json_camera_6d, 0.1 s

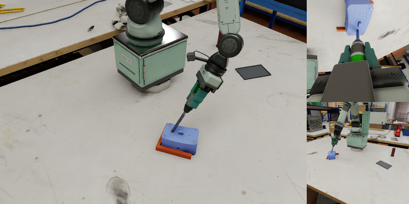R 134 -3 975, -47 77 43, 6 51 -86, 34. Camera 816, 0 -76 -65
{"arm": {"position": [0.134, -0.003, 0.975], "rotation": [0.882, 0.374, 0.288, 0.062, 0.512, -0.857], "gripper": 0.034}}

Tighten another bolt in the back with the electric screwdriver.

{"arm": {"position": [0.140, -0.008, 0.974], "rotation": [0.875, 0.388, 0.291, 0.063, 0.505, -0.861], "gripper": 0.000}}
